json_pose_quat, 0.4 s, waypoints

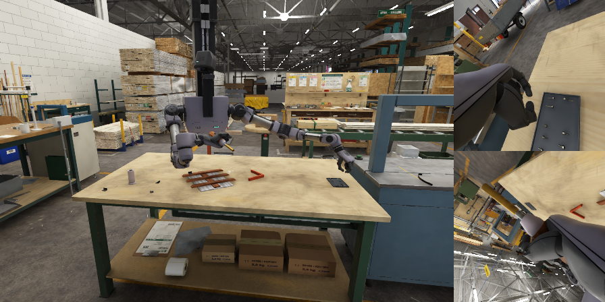R 541 27 1163, -3 80 60, -18 59 -79, 0, tips 35 63 104, 21 37 69, 5 36 69, -11 31 64, -25 29 61. L 428 812 843, 1 1 -100, -93 -38 -1, 2, tips 16 -34 108, 22 -58 110, 5 -43 74, -11 -40 66, -27 -38 59. Base. Camera 1697 -275 1384, -94 24 -26, 24 97 0
{"right": {"position": [0.541, 0.027, 1.163], "rotation": [0.890, -0.447, 0.029, 0.087], "gripper": 0.000, "thumb": [0.035, 0.063, 0.104], "index": [0.021, 0.037, 0.069], "middle": [0.005, 0.036, 0.069], "ring": [-0.011, 0.031, 0.064], "little": [-0.025, 0.029, 0.061]}, "left": {"position": [0.428, 0.812, 0.843], "rotation": [0.008, -0.830, 0.558, 0.002], "gripper": 0.002, "thumb": [0.016, -0.034, 0.108], "index": [0.022, -0.058, 0.110], "middle": [0.005, -0.043, 0.074], "ring": [-0.011, -0.040, 0.066], "little": [-0.027, -0.038, 0.059]}, "base": [0.000, 0.000, 0.000]}

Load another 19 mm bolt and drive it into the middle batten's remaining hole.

{"right": {"position": [0.541, 0.027, 1.150], "rotation": [0.888, -0.451, 0.028, 0.089], "thumb": [0.034, 0.065, 0.102], "index": [0.021, 0.044, 0.058], "middle": [0.006, 0.046, 0.058], "ring": [-0.011, 0.041, 0.053], "little": [-0.026, 0.038, 0.048]}, "left": {"position": [0.430, 0.814, 0.829], "rotation": [-0.002, -0.827, 0.562, -0.001]}}
